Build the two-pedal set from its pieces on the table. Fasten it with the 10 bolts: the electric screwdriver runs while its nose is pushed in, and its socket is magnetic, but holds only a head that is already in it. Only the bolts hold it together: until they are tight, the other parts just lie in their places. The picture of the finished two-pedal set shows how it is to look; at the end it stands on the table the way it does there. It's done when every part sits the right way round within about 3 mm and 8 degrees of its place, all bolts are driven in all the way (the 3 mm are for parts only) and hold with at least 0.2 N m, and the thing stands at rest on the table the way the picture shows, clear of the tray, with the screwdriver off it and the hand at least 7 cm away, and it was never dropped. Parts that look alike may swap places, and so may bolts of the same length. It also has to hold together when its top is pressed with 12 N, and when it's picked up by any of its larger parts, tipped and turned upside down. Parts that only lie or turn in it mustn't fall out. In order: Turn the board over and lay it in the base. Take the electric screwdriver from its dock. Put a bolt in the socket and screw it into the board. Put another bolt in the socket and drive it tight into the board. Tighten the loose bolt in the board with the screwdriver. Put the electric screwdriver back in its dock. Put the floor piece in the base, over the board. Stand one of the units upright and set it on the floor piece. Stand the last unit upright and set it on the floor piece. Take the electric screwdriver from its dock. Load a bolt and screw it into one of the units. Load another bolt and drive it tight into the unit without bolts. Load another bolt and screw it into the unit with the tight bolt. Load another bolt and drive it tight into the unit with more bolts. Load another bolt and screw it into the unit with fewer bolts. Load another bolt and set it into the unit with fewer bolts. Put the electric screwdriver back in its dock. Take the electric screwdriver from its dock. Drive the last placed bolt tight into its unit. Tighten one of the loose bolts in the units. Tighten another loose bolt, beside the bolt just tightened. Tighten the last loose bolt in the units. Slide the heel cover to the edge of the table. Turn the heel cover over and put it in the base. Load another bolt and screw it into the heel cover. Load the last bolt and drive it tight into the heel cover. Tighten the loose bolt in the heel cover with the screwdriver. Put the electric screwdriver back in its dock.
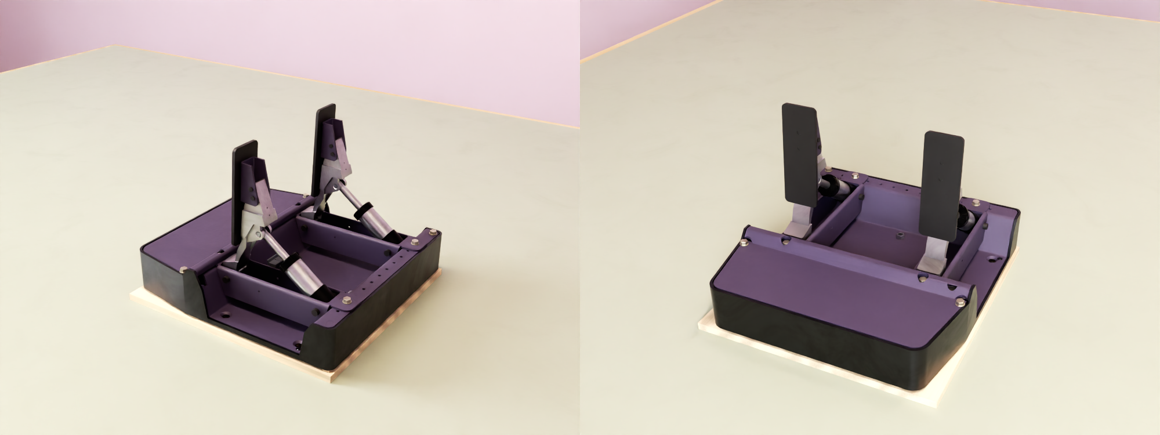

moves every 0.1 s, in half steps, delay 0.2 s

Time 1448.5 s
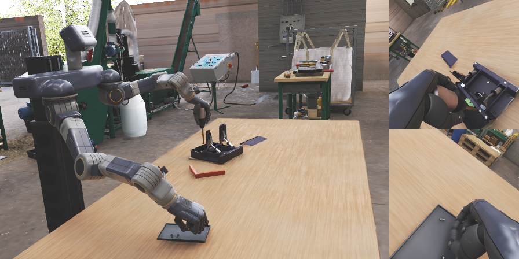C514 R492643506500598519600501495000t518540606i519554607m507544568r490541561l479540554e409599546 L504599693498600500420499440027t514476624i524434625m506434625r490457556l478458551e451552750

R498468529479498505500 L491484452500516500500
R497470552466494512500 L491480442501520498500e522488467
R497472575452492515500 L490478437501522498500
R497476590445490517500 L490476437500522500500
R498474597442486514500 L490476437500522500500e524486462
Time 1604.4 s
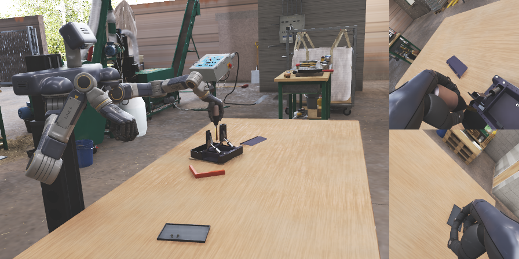C514 R439583554499600500597501477000t518542606i520551607m506545562r490543556l478542551e375593532 L522601716499600499420499440027t514476624i523434625m506434625r490457556l478458551e446563756

hold
hold
hold
hold
hold
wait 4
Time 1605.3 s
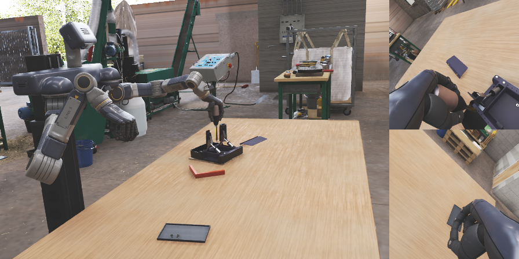C514 R439583554499600500597501477000t518542606i520551607m506545562r490543556l478542551e375593532 L522601716499600499420499440027t514476624i523434625m506434625r490457556l478458551e446563756

hold
hold
hold
hold
hold
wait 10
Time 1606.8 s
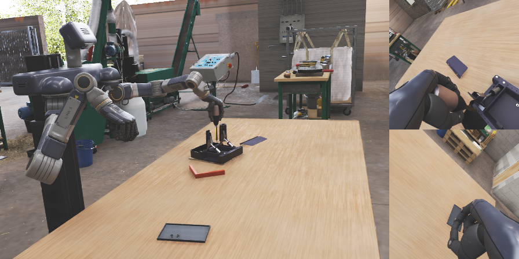C514 R439583554499600500597501477000t518542606i520551607m506545562r490543556l478542551e375593532 L522601716499600499420499440027t514476624i523434625m506434625r490457556l478458551e446563756

hold
hold
hold
hold
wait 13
Lm500508497
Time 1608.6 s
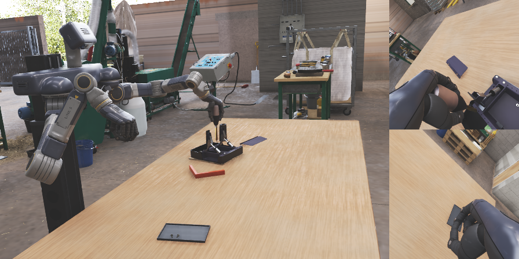C514 R439583554499600500597501477000t518542606i520551607m506545562r490543556l478542551e375593532 L522601716499600499420499440027t514476624i523434625m506434625r490457556l478458551e446563756

hold
hold
hold
hold
hold
hold
hold
Lt502480495
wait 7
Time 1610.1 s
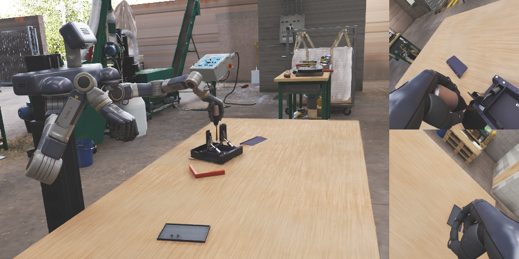C514 R439583554499600500597501477000t518542606i520551607m506545562r490543556l478542551e375593532 L522601716499600499420499440027t514476624i523434625m506434625r490457556l478458551e446563756

hold
hold
hold
hold
hold
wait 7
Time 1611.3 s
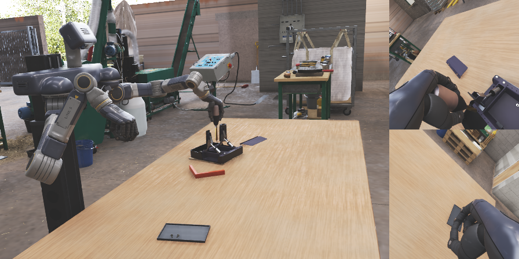C514 R439583554499600500597501477000t518542606i520551607m506545562r490543556l478542551e375593532 L522601716499600499420499440027t514476624i523434625m506434625r490457556l478458551e446563756

hold
hold
hold
hold
hold
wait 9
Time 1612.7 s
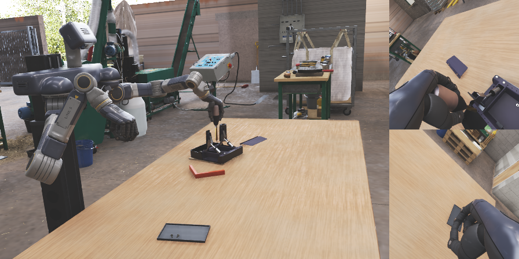C514 R439583554499600500597501477000t518542606i520551607m506545562r490543556l478542551e375593532 L522601716499600499420499440027t514476624i523434625m506434625r490457556l478458551e446563756

hold
hold
hold
hold
hold
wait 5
